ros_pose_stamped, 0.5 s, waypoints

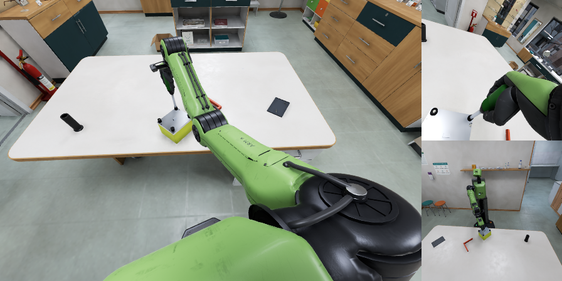R 736 -79 997, 0 -1 -100, 98 19 0, 28, tips 16 24 124, 24 67 126, 6 67 125, -10 43 56. Base. Head -22 56. Camera 115 -27 1435, 52 -21 -83, -38 -93 0
pose: {position: {x: 0.7365, y: -0.0793, z: 0.9970}, orientation: {x: 0.635, y: 0.772, z: -0.006, w: 0.004}}
gripper: {position: 0.0279}
thumb: {thumb_x: 0.0155, thumb_y: 0.0240, thumb_z: 0.1241}
index: {index_x: 0.0240, index_y: 0.0671, index_z: 0.1256}
middle: {middle_x: 0.0061, middle_y: 0.0666, middle_z: 0.1251}
ring: {ring_x: -0.0099, ring_y: 0.0428, ring_z: 0.0556}
base: {forward: 0.0000, left: 0.0000, turn_left: 0.000}
head: {pan: -0.385, tilt: 0.977}

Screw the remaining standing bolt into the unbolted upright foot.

pose: {position: {x: 0.7381, y: -0.0814, z: 0.9938}, orientation: {x: 0.635, y: 0.773, z: -0.007, w: 0.002}}
gripper: {position: 0.0129}
thumb: {thumb_x: 0.0186, thumb_y: 0.0560, thumb_z: 0.1131}
index: {index_x: 0.0213, index_y: 0.0493, index_z: 0.1196}
middle: {middle_x: 0.0061, middle_y: 0.0517, middle_z: 0.1192}
ring: {ring_x: -0.0099, ring_y: 0.0425, ring_z: 0.0558}
head: {pan: -0.385, tilt: 0.975}
